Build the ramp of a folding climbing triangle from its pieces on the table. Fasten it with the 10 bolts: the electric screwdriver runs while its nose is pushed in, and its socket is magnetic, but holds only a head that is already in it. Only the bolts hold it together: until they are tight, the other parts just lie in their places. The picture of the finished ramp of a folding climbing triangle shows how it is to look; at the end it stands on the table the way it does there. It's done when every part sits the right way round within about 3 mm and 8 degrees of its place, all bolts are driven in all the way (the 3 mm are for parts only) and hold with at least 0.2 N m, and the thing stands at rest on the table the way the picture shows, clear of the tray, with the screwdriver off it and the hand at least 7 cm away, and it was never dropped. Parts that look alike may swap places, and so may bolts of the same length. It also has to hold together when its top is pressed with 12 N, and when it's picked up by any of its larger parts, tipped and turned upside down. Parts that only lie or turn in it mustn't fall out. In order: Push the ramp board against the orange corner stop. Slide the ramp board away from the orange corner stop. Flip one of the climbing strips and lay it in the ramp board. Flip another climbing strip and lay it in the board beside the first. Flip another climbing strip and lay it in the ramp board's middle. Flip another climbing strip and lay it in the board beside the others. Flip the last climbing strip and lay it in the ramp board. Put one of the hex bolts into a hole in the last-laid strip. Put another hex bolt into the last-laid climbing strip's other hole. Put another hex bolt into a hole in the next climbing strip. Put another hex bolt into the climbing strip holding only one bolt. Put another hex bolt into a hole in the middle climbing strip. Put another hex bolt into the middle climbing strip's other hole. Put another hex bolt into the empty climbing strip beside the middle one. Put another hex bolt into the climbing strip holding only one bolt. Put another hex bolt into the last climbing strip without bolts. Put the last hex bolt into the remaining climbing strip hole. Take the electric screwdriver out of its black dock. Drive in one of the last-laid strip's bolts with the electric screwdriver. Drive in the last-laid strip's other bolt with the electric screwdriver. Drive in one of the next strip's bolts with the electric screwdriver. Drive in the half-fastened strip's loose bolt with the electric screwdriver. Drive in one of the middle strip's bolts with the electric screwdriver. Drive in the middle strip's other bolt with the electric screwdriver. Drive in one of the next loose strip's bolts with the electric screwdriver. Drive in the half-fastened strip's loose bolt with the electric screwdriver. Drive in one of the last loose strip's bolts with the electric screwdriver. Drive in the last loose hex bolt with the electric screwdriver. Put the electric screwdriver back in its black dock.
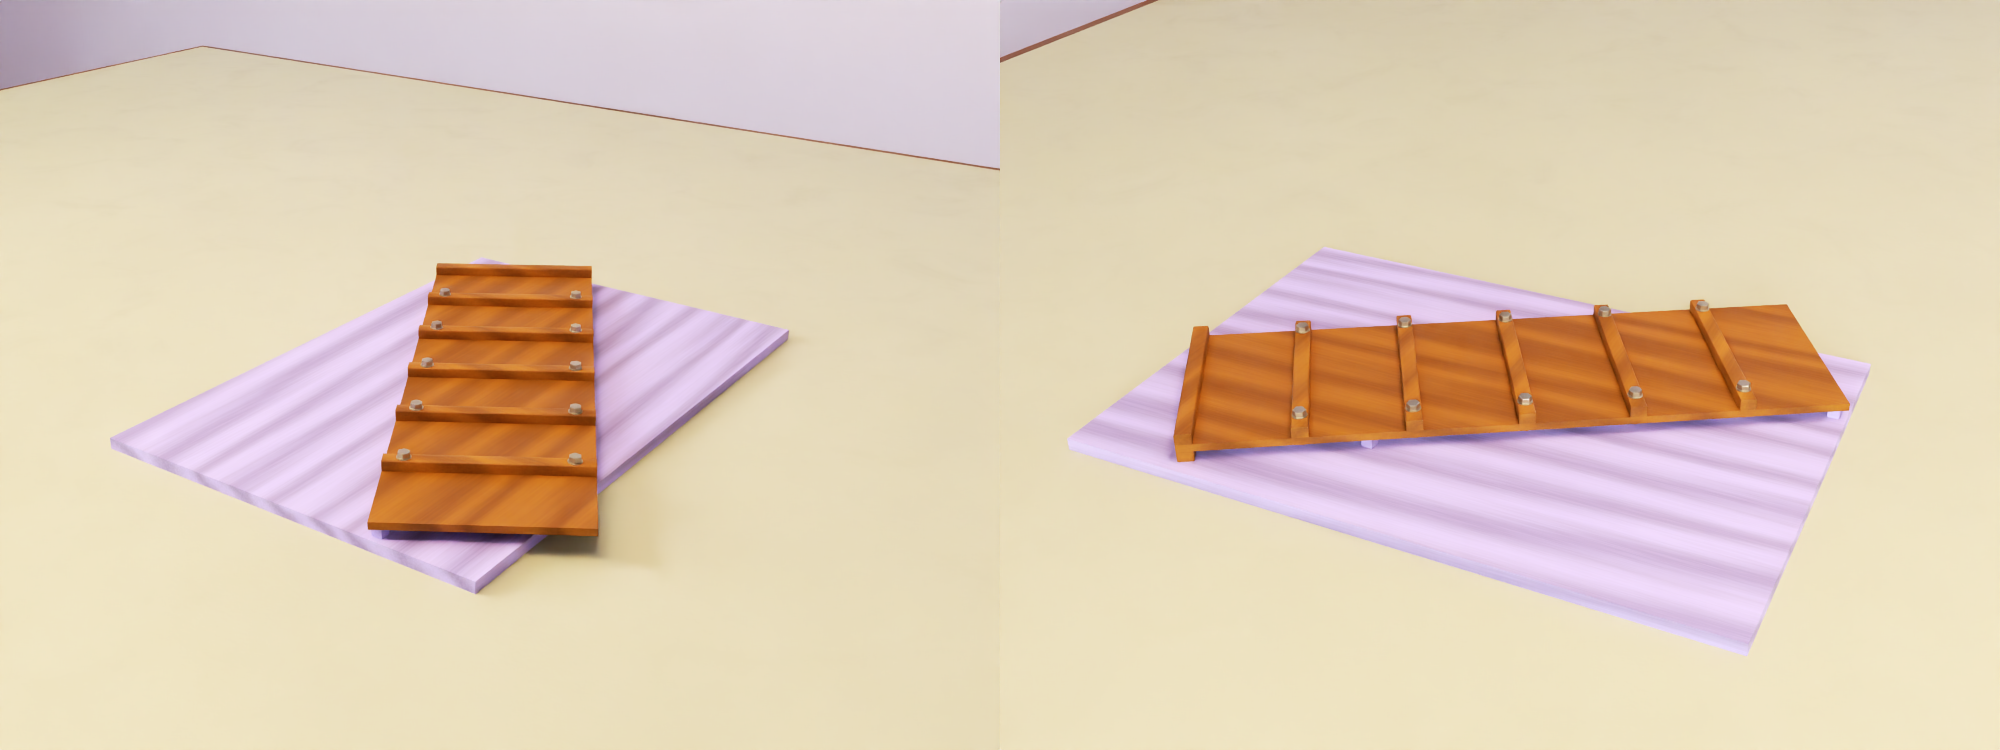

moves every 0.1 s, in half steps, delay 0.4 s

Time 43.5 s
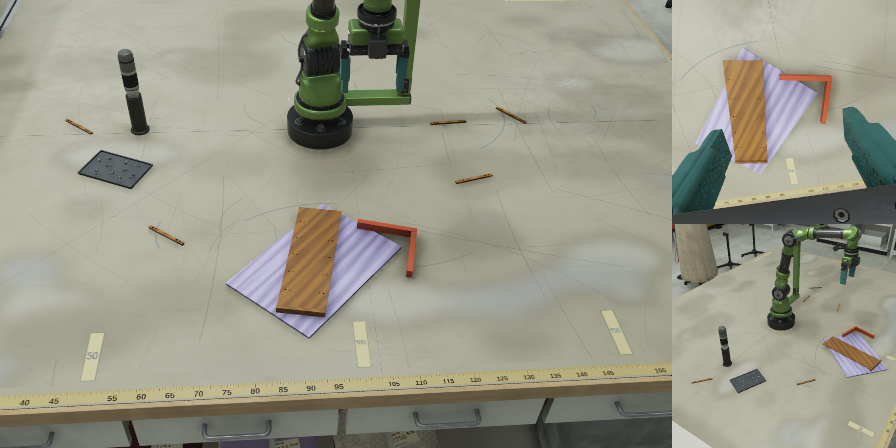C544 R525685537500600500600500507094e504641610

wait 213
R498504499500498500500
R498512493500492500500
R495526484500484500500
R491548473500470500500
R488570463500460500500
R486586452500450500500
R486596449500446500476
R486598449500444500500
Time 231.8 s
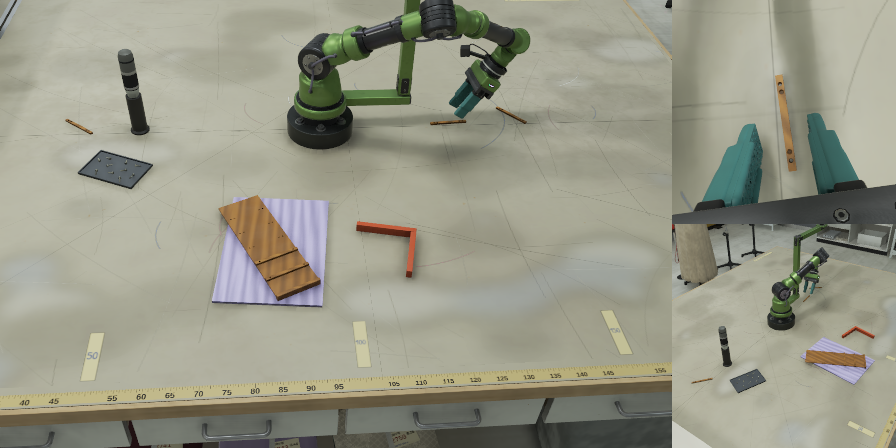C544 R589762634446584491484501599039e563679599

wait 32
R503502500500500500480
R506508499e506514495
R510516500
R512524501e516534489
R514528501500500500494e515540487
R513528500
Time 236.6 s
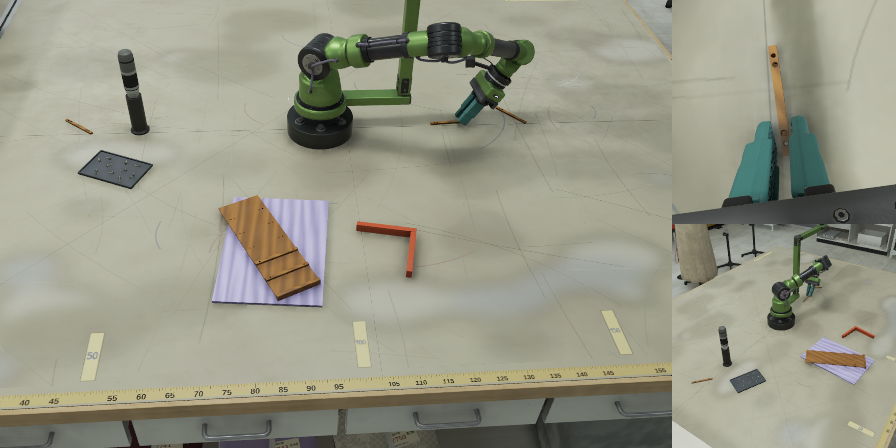C544 R593770635446584491484500599015e568691596

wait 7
R500502500
R500496500
R497486498497502500500e498500493
R488474489492510501500e491496483
R479466474484518501500
R467462455474530501500
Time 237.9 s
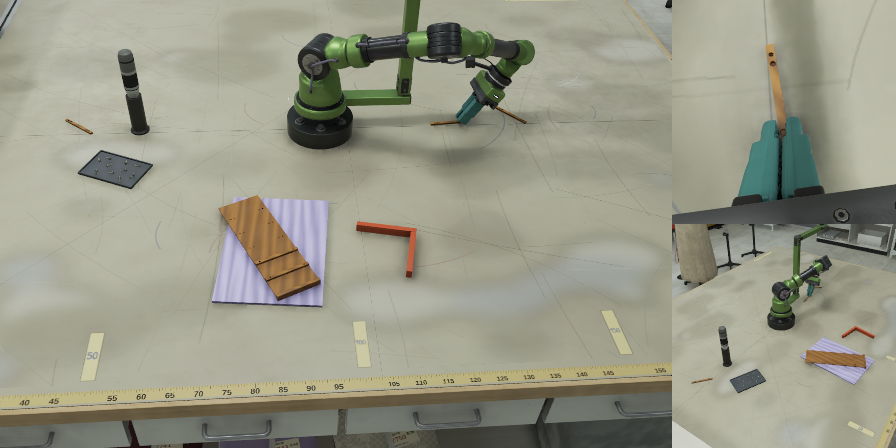C544 R593770634446584491484500599006e567691595

R453460439463540502500
R441464425454546500500
R436470416448550498500
R434476412445552496500
R434478412445552496500
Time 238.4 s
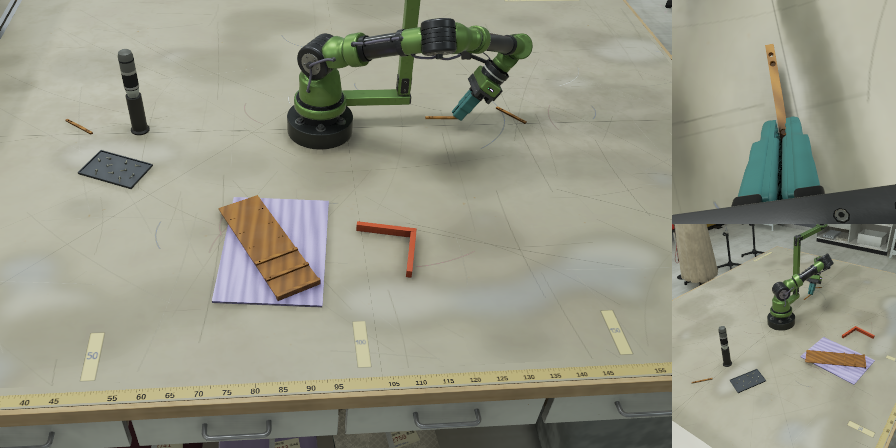C544 R587762627445582488502515599006e563686591

R433478413444552495500
R431480412442550494500e448458488
R432482411439548491500
R432486411440548489500
R432488411440546487500
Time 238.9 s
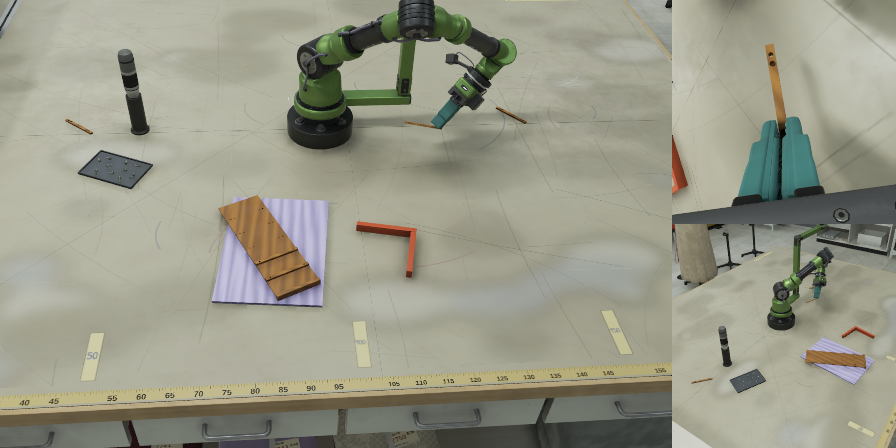C544 R570755605439576477544556570006e550672585

R432488411438544485500e455474496
R432490411437542484500
R432490411438542483500
R434492409436540481500
R434496409436538479500
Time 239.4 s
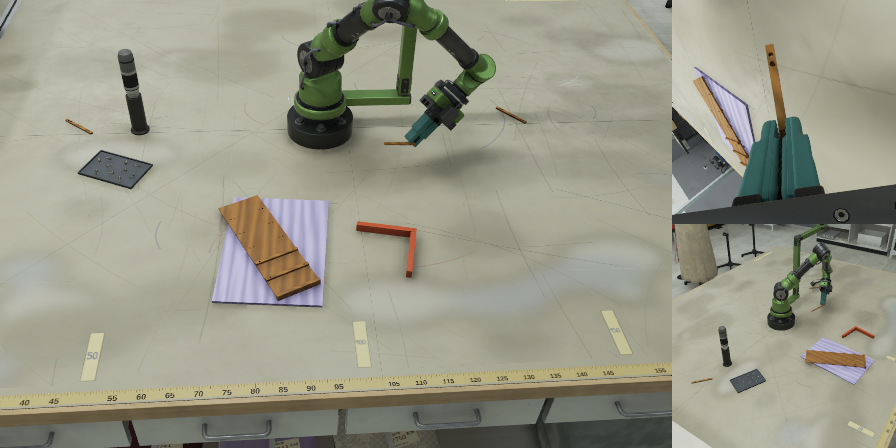C544 R551751581433566466569573506006e536662583

R434500409436536479500e469498484
R437502414436534479500
R450506427439528481500
R467510445448522486500
R493514472460514492500
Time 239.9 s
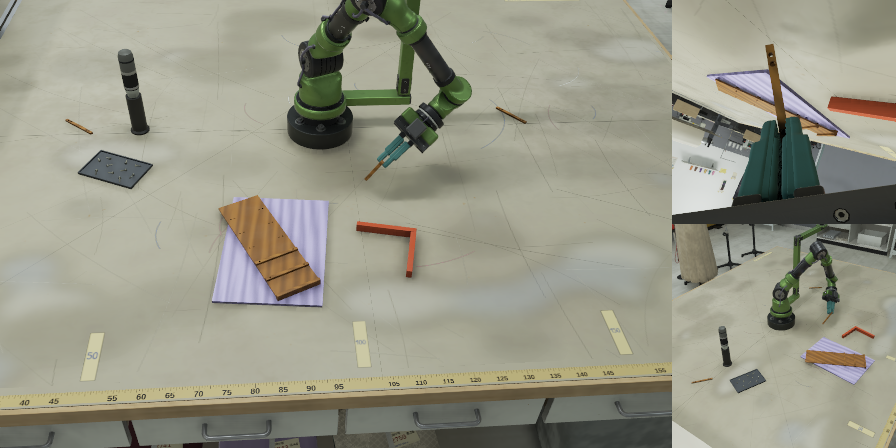C544 R533749557429555457569544443006e526657582

R520518500472508497500
R541522522490504493500
R551524532507500485500e512514491
R553528536522498471500
R549530532531500456500
